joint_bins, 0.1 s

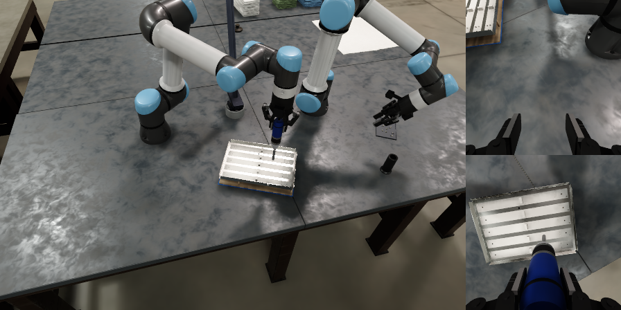R joints 37 14 81 95 90 -108, 451 46 303, -1 -1 -100, 57 82 -2, 38. L joints -48 4 110 75 82 5, 395 539 179, -32 -56 -77, -83 55 -5, 50. Camera 1227 -321 1076, -65 16 -74, 24 97 0

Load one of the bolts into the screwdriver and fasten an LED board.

128 128 128 127 128 123 1 119 124 134 140 134 121 151
